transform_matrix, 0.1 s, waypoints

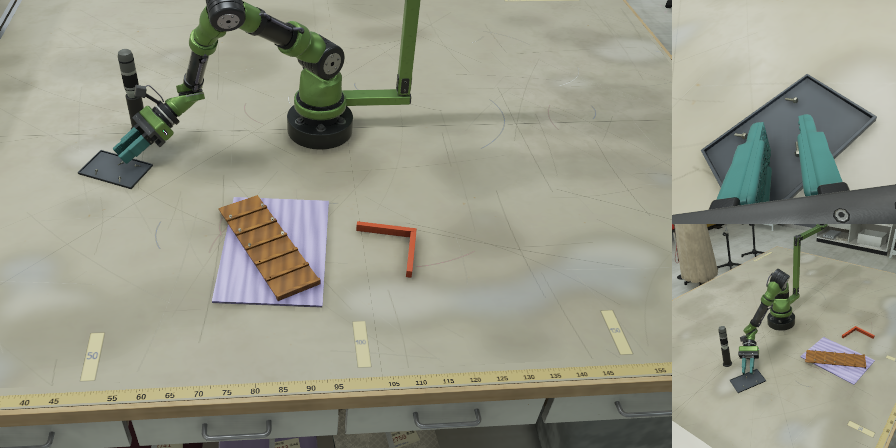R 127 -480 38, 47 -75 -46, -85 -52 -3, 26. Camera 1506 -98 1079, -73 7 -68, 8 100 2
matrix: 0.214 -0.854 0.474 0.127 -0.406 -0.519 -0.752 -0.480 0.889 -0.031 -0.458 0.038; gripper: 0.026

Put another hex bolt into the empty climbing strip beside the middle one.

matrix: 0.229 -0.848 0.478 0.122 -0.379 -0.530 -0.759 -0.486 0.897 -0.008 -0.443 0.037
